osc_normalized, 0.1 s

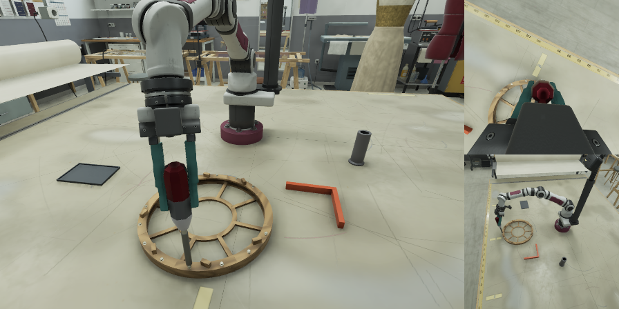R 624 4 183, 34 13 -93, 35 -94 0, 32. Camera 882 136 418, -85 -17 -49, -19 98 -1

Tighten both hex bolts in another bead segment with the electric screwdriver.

[0.001, 0.001, -0.014, 0.000, 0.000, 0.000, 0.99]
